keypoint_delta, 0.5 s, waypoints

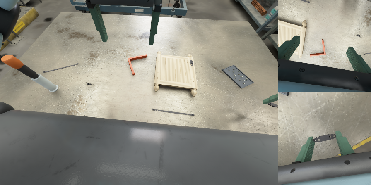R 586 402 151, 0 100 0, 85 0 -53, 51. L -28 158 241, 0 100 0, -100 0 9, 110. Base. Head 5 63. Camera 1248, 0 89 46, 100 0 0

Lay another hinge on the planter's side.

R502501501503500497495501502 L503500501499500500499501500 B533443501
